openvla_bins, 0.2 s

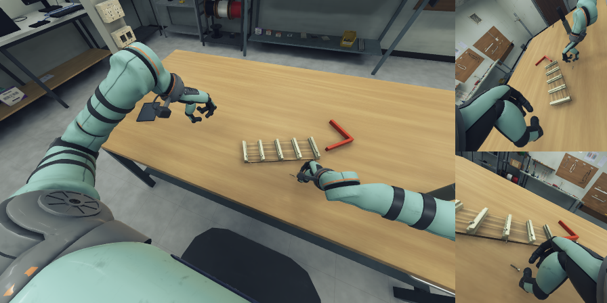R 267 86 583, -26 43 86, 49 -71 51, 4, tips 15 27 91, 15 52 92, 5 36 62. L -71 -96 469, 6 56 83, -85 47 -25, 4, tips 15 -28 91, 15 -52 92, 6 -37 62. Base. Head 23 48. Camera 579, -6 -56 -83

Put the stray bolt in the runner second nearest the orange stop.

127 128 130 128 128 128 13 128 128 128 128 128 128 128 128 128 128 128 128 128 128 128 13 128 128 128 128 128 128 128 128 128 128 128 128 128 128
